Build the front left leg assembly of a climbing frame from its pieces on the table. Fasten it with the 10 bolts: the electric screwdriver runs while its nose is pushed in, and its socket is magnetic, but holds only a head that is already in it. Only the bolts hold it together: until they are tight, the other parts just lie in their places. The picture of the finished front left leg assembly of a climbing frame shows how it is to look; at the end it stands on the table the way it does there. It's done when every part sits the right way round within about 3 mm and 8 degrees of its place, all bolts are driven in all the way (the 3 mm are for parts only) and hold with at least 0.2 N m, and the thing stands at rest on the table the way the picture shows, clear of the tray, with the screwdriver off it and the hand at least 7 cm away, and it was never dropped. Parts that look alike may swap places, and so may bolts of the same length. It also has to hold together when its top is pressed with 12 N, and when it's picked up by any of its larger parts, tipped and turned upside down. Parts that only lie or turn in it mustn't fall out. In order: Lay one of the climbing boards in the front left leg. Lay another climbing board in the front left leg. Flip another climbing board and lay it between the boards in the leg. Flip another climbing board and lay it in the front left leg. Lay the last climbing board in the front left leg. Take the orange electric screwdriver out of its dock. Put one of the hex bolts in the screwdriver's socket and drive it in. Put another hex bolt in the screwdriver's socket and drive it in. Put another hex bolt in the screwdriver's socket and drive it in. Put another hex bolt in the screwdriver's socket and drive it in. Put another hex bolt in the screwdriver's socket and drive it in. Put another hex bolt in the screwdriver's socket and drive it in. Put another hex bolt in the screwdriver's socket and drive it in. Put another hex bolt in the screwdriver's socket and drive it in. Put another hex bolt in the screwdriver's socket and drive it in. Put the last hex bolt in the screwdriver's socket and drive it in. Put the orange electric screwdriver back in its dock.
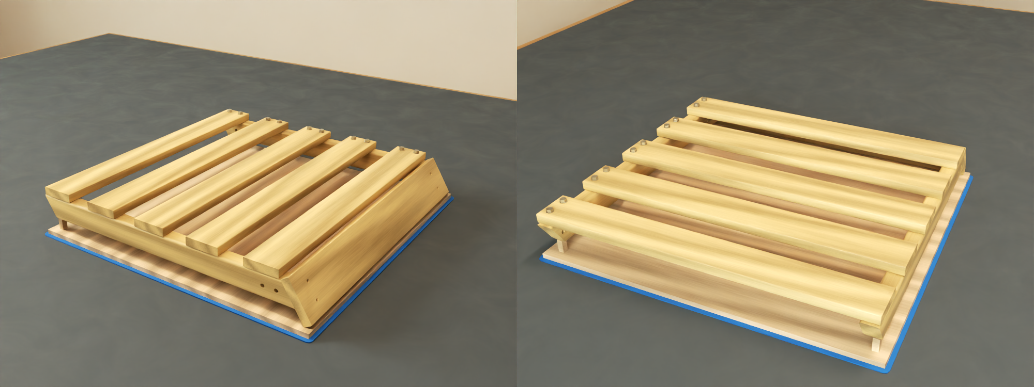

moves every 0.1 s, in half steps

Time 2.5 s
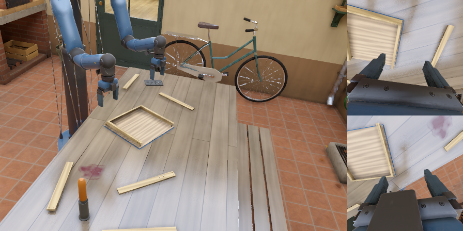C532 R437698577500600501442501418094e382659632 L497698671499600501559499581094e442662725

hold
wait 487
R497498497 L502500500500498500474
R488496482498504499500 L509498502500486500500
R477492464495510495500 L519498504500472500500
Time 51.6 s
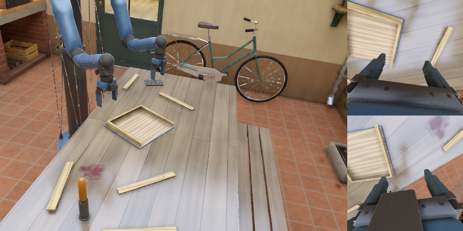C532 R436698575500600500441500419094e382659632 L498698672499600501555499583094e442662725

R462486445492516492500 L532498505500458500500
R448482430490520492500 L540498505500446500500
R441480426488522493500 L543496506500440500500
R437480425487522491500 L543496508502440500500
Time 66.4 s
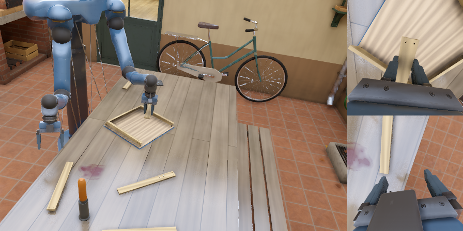C532 R375742525507591460406493468094e359722621 L486744631499600500401500515034e447706696

L412500451500542500500
L411498455498542500500
L410498460498542500500
L412500465500540502500
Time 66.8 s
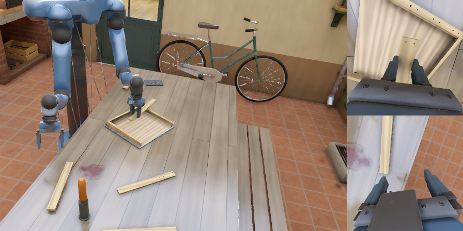C532 R375742525507591460406493468094e359722621 L467744621500600499411500546034e438706692

L428508472500532502500
L446518480500522500500
L469526491500512500500
L487528497500506500500
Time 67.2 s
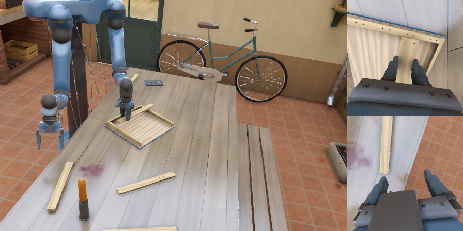C532 R375742525507591460406493468094e359722621 L455748616499600500421499561034e433707690

L498518500
hold
hold
hold
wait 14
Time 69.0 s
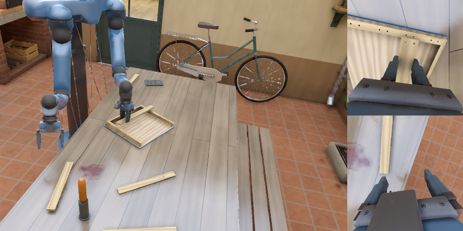C532 R375742525507591460406493468094e359722621 L455750616499600500422499562034e432707690

L498502499
L492512492
L491518488
L494520493
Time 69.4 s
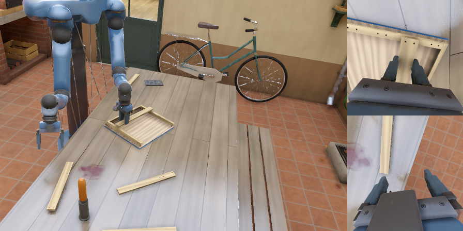C532 R375742525507591460406493468094e359722621 L453753614499600500422499562034e432706690

L498518499
L499512502
hold
L500502500
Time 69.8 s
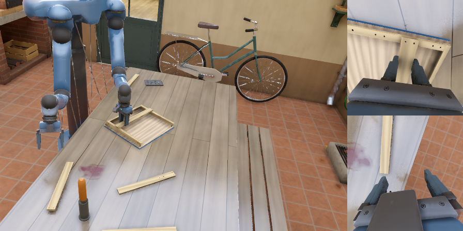C532 R375742525507591460406493468094e359722621 L453755614499600500422499562034e432707690

hold
L500502500499500502500
L500502500
hold
hold
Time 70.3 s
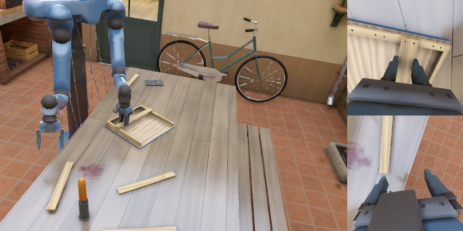C532 R375742526507591460406493468094e359722621 L453756614499600500422499562034e432706690

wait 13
L500502500498500500514
L500504500498500500510
hold
hold
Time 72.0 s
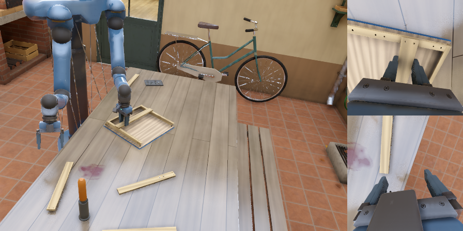C532 R375742526507591460406493468094e359722621 L453756614500600500422500562035e432707690

hold
hold
hold
hold
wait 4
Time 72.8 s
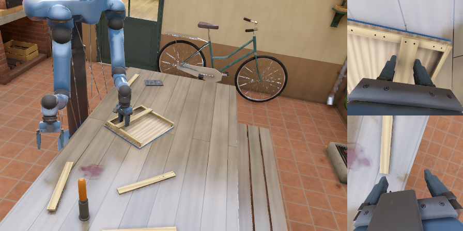C532 R375742525507591460406493468094e359722621 L453756614499600499422500562044e432707690

hold
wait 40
L500490500
L500470500
L507456503500504500524
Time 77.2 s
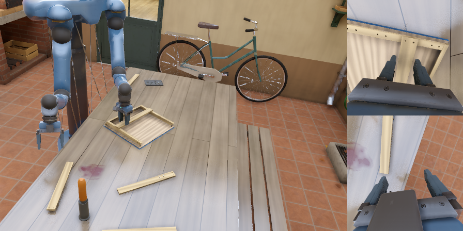C532 R375742525507591460406493468094e359722621 L453752614499600499422500563044e432707690

L518454506500510500500
L540464513500518500500
L569480523500530500500
L587494531502540501500
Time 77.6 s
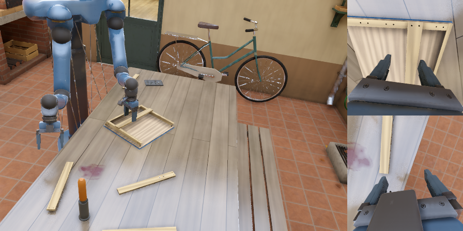C532 R375742525507591460406493468094e359722621 L465746618499600499435500576068e436706690

L593500536502544501500
L594502539500546500500
L593502546500546500500
L590500551500546500500
